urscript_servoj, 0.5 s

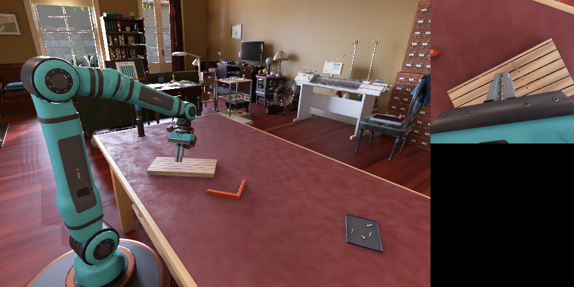R joints 17 -6 122 -8 87 -17, 448 -148 70, -41 -2 -91, -4 100 -1, 6. Base. Camera -438 -710 578, 85 36 -38, 39 -92 0
servoj([0.2894, -0.1013, 2.1270, -0.1437, 1.5162, -0.2935])
rq_move(241)
set_base([0.000, 0.000, 0.0000])

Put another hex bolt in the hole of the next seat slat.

servoj([0.2079, -0.0667, 2.1451, -0.1159, 1.5482, -0.2091])
rq_move(247)
set_base([0.000, 0.000, 0.0001])
